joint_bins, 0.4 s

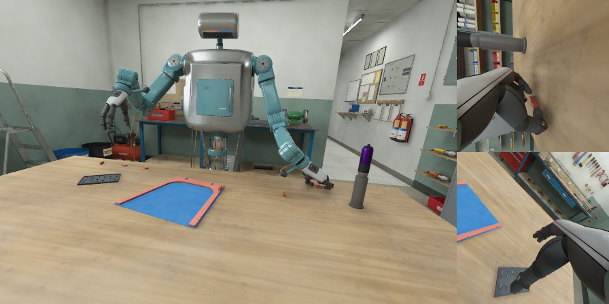R joints 21 34 -8 115 28 -88 20, 483 -308 241, 0 0 -100, 100 0 0, 96, tips 15 -12 123, 21 106 124, 4 106 125. L joints 11 18 1 67 -34 -82 50, 323 533 5, -54 32 -78, -49 -87 -2, 24, tips 17 -20 107, 17 -73 108, 6 -44 74. Torso joints 399. Base. Camera 1230 280 353, -96 -17 -24, -18 98 4

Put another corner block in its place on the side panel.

128 128 128 128 128 128 128 255 128 128 128 128 128 128 128 128 128 117 129 137 149 139 132 126 63 128 128 128 128 128 128 128 128 128 128 128 128 128
